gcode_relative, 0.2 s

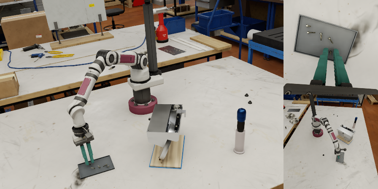R 362 -400 28, 13 2 -99, 13 -99 0, 13. Camera 1382 -471 818, -85 29 -45, 37 92 -10

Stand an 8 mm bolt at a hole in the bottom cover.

G91 G1 X0.8 Y-0.1 Z-6.7 A0.0 B0.0 C-0.4 S12.8
